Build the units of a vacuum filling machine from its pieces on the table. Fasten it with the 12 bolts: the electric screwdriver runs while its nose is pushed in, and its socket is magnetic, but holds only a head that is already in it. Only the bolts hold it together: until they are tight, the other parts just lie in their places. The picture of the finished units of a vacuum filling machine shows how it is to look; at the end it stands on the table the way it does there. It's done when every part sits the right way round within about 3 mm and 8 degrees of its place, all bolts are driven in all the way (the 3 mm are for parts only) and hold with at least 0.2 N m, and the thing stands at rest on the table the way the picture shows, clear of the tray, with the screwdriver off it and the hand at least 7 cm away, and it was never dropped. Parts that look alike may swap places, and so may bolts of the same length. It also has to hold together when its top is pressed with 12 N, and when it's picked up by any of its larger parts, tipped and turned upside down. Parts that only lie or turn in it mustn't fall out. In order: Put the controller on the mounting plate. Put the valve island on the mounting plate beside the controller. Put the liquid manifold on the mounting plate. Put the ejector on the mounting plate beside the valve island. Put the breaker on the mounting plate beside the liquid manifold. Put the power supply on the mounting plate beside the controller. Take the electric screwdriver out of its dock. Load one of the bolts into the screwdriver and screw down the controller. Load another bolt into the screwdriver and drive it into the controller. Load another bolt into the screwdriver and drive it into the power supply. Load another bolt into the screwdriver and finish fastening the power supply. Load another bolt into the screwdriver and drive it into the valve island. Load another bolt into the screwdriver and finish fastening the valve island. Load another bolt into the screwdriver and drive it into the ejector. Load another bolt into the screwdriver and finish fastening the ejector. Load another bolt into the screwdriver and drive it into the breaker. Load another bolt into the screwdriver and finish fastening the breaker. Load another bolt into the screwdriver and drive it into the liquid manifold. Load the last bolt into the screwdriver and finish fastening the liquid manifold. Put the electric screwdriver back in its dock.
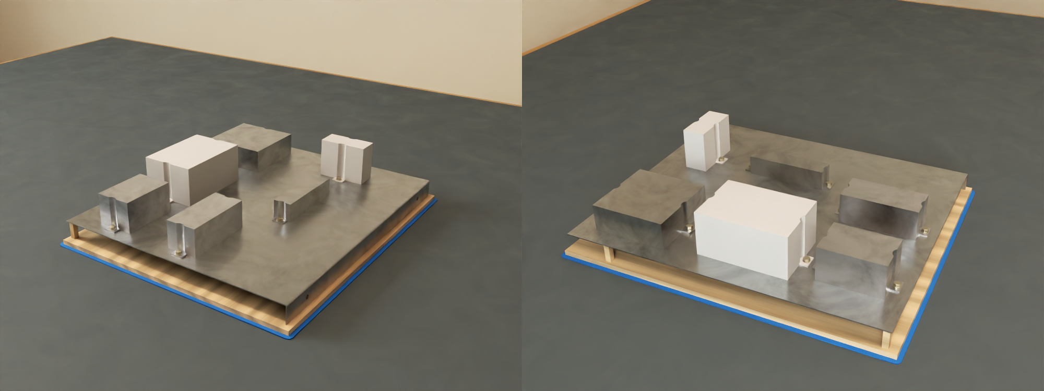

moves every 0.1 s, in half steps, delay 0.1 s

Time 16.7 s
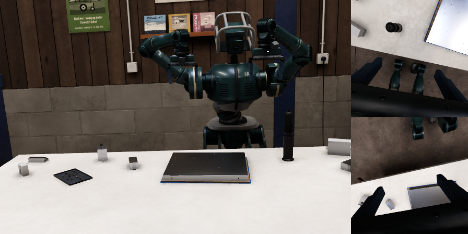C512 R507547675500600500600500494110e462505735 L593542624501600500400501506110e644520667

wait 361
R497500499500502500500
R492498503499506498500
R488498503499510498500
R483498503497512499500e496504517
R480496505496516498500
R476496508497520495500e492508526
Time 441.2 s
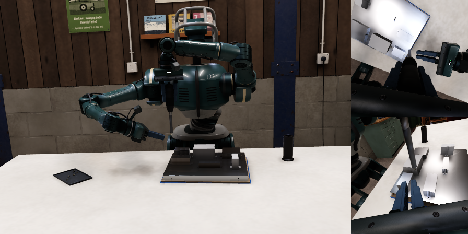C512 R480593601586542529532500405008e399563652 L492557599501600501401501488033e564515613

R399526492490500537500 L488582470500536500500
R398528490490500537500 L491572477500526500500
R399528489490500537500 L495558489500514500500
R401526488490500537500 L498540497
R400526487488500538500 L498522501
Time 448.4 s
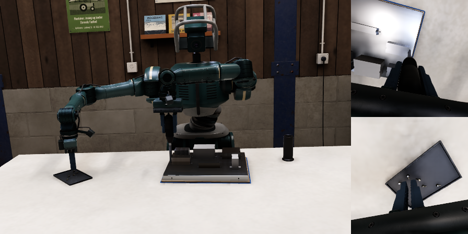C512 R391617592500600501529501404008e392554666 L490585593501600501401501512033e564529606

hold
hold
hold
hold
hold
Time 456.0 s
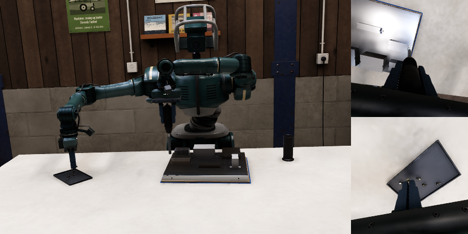C512 R391616592500600501524501403002e392554667 L490575594501600500401501512033e563525608

R540496504502500485500 L500474504500496500500
R569490509506500475500 L506454513500488500500
R594484512508500467500 L510438520498480501500
R603480511507502463500 L511428526500474500500
R604478509508502460500 L513424529500470500500
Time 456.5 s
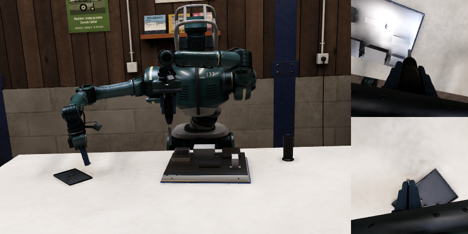C512 R405614594517598504525500403002e392554667 L491567596501600500400501504033e564520609

R609478508507502458500 L513428529500470500500
R611478512508502460500 L513440525500472500500
R609478513510502459500e502504492 L508466516500480500500
R608478511510502459500 L501488509500490500500e503486508
R610476510508502460500 L499502503
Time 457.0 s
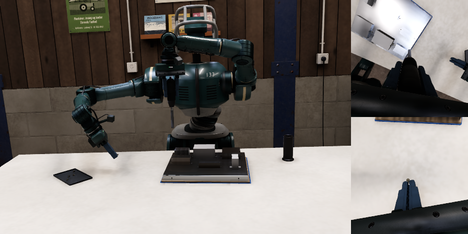C512 R433609597551585511522499403002e393556665 L494551603501600500402501480033e566512613

R611478512508502460500 L498502501500498500500
R609480513510502459500
R606476512509500457500 L500500500
R604474509508500460500
R605476503508502460500
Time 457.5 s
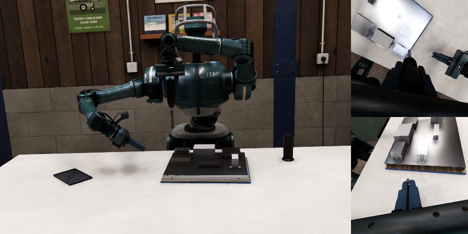C512 R465602600581556516521499402002e395560662 L494551603501600500403501478033e566511613

R603478502509502461500
R596480507507502465500
R578482508505502474500
R556486510504500483500
R532492506502500492500
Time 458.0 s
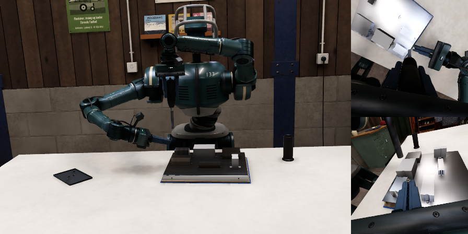C512 R489597602594529518519499402002e399568655 L494551603501600500403501478033e566511613

R514496503
R504498502
hold
hold
hold
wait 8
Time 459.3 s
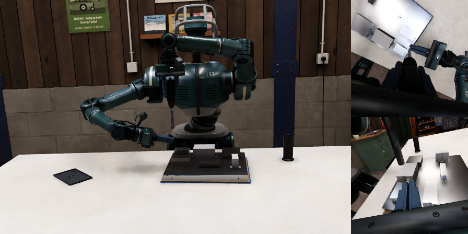C512 R492596602595527518519499402002e400570654 L494551603501600500403501478033e566511613

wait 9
R500494500
R498488501500498500500
R499478503500496500500
R500470504500496500500
R499468503500496500500
R500474500500496500500
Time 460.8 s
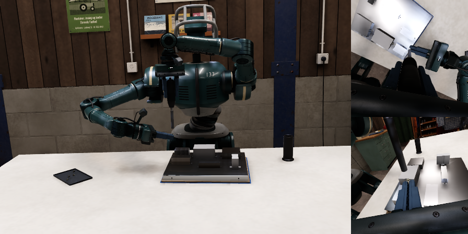C512 R492592603594527520521499402002e400568654 L494551603501600500403501478033e566511613

R500482500
R500488500
R500492500500504500500
R500494500500510500500
R500496500500512500500
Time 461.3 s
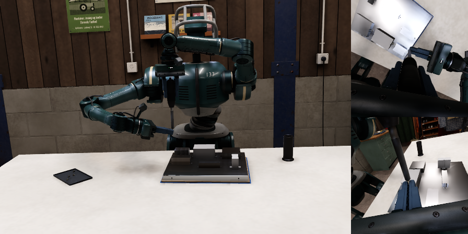C512 R492587603594527521522499402002e399567654 L494551603501600500403501478033e566511613

R500498500500514500500
R500500500500510500500
R500500500500506500500
R500500500500498500500
R500500500500490500500e507498484
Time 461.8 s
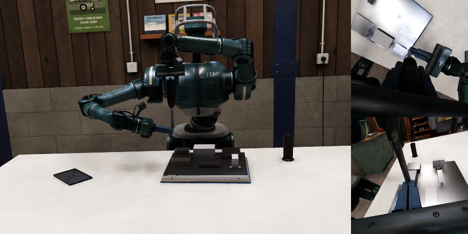C512 R492587603596527512513499401001e397566658 L494551603501600500403501478033e566511613

R502500499499486498500
R502498499500486500500
R500498500500490500500
hold
R500500500
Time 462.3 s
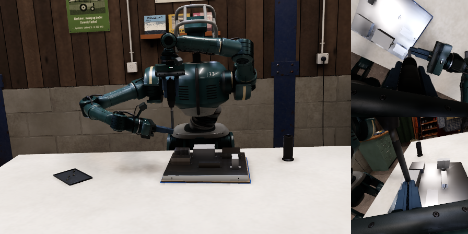C512 R492587603594527521523499403002e399566653 L494551603501600500403501478033e566511614

hold
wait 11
R500500500500500500515
R500500500500500500507
hold
hold
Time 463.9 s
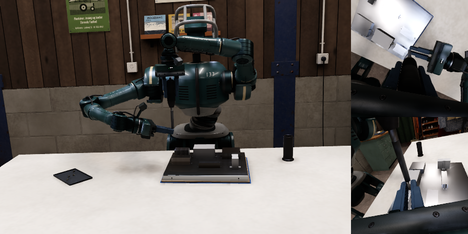C512 R492587603594527522523499403008e399566653 L494551603501600500403501478033e566511613

hold
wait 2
R496506500502500503500 L502492499500502500500
R486514500507502507500 L505490497
R462522495517508520500 L517500489500508500500
R439526493529514532500 L529518482500516500500
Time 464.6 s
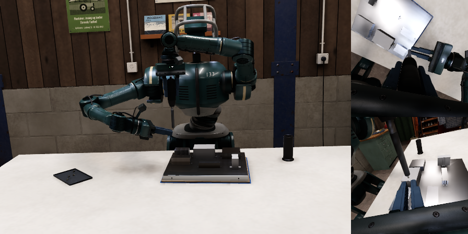C512 R490589603593530522522504402008e399566654 L494550603501600500402501479033e567510613

R421528490534518540500 L541542472500522500500
R410528487537522545500 L549558465500526500500
R402528485538528547500 L552566463500528500500
R397528486538532547500 L549566465500528500500
R397528486536534546500e492470514 L540562473502524499500
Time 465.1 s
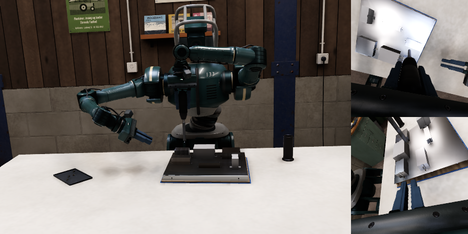C512 R467596600580557518493539408008e396559659 L506564594501600500400501501033e578518608

R396528484534536547500 L531558481502518499500
R398528488530540545500 L517548489500510500500
R399526489527542544500 L506542494
R398526488523544545500 L500524496
R399526485520546544500 L500512500
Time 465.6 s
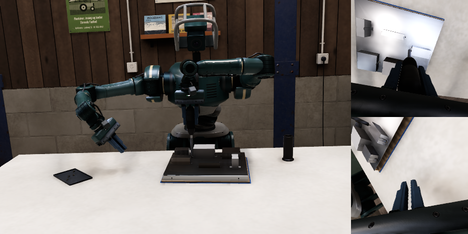C512 R440602596557581513444549433008e394553663 L511578590501600500401501513033e585526605

R398526483517550543500
R398524483515552543500
R397522486511552540500
R396522487506552541500
R396522487504552540500
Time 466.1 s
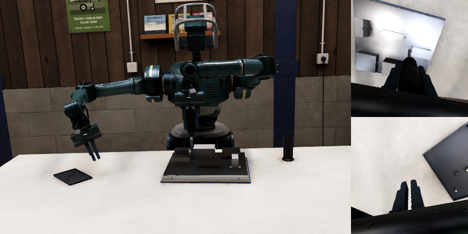C512 R412609593527596506407527476008e393551664 L512579590501600500401501513033e585527605

R404522486502550537500
R425528490499540529500
R451532493498528520500
R476526496497516511500
R492516498
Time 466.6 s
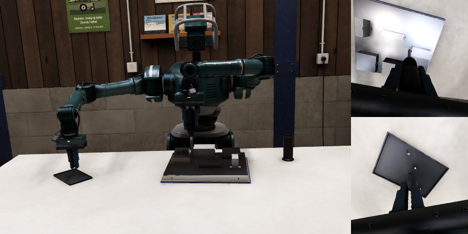C512 R393616590502600501401502512008e393552664 L512579590501600500401501513033e585527605

hold
hold
hold
hold
hold
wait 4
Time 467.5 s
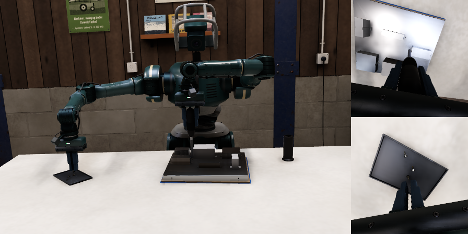C512 R392617590501600500401501513008e393552664 L512579590501600500401501513033e585527605

hold
hold
hold
hold
hold
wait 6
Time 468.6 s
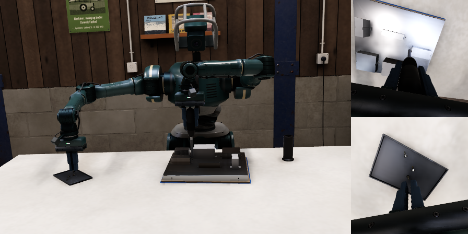C512 R392617590501600500401501513008e393552664 L512579590501600500401501513033e585527605

hold
hold
hold
hold
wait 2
L498500501
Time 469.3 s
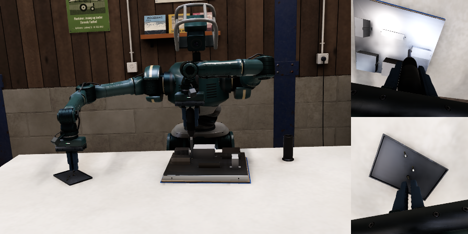C512 R393617590501600500401501513008e393552664 L512579590501600500401501513033e585527605

L498504501
L496506500
L497508499
L498508501
L498508501
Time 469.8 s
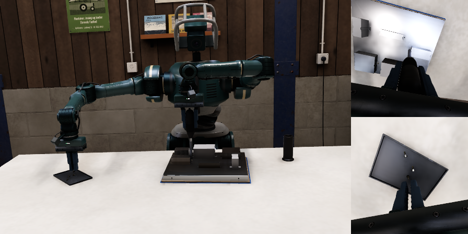C512 R392617590501600500401501513008e393552664 L511580590501600500401501513033e584528604

L500508500
L500508500
L501506502
L499506503
L500506500
